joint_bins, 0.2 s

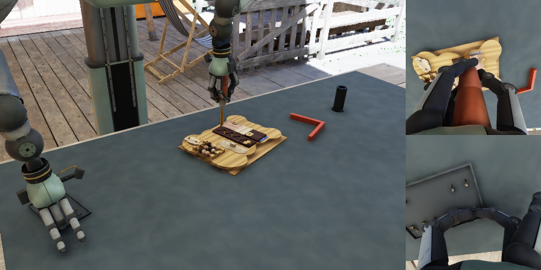R joints 53 44 -78 52 -56 -5 87, 574 -404 2, 11 12 -99, 99 7 11, 5, tips 0 -12 127, 23 103 129, 0 11 129, -23 101 130. L joints 77 44 -106 120 -77 -22 76, 382 214 136, 2 8 -100, 0 100 8, 27, tips 0 15 144, 23 0 146, 0 -30 146, -23 -1 146. Torso joints 843. Base. Camera 1332 -453 644, -74 45 -50, 52 85 0

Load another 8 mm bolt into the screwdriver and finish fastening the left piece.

128 129 128 129 128 128 129 17 128 130 127 128 128 128 128 126 128 128 128 128 128 128 128 128 128 128 128 24 128 128 128 128 128 128 128 128 128 128 128 128 128 128 128 128
